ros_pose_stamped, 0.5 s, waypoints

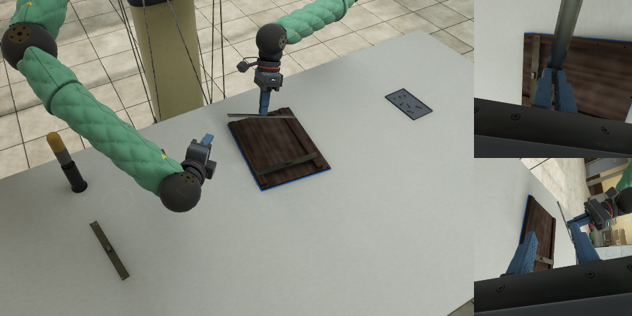R 808 -222 234, -71 60 -35, -16 35 92, 47. L 700 14 172, 34 -29 -90, -88 23 -41, 7. Base. Camera 1433 -460 966, -58 30 -76, 47 88 -1
right_pose: {position: {x: 0.8081, y: -0.2222, z: 0.2341}, orientation: {x: 0.284, y: -0.772, z: -0.495, w: 0.281}}
right_gripper: {position: 0.0473}
left_pose: {position: {x: 0.7000, y: 0.0138, z: 0.1719}, orientation: {x: -0.581, y: 0.781, z: -0.223, w: 0.053}}
left_gripper: {position: 0.0068}
base: {forward: 0.0000, left: 0.0000, turn_left: 0.000}

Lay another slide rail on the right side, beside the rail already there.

right_pose: {position: {x: 0.8171, y: -0.3419, z: 0.1967}, orientation: {x: 0.239, y: -0.888, z: -0.321, w: 0.228}}
left_pose: {position: {x: 0.7240, y: 0.0179, z: 0.1244}, orientation: {x: -0.657, y: 0.753, z: -0.010, w: 0.002}}
left_gripper: {position: 0.0003}
base: {forward: 0.0000, left: -0.0001, turn_left: 0.000}
